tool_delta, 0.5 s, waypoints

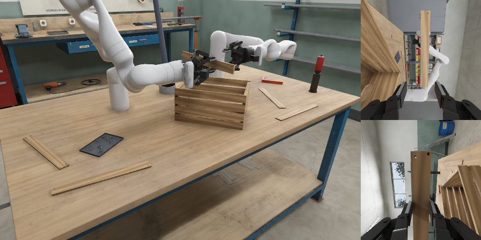R 114 246 976, 81 -1 58, 1 100 0, 32. L 207 261 1163, -82 0 -57, 0 -100 0, 55. Camera 534, 0 44 90, 100 0 0

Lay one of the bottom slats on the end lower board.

R514506587500501500468 L500500500500500500499
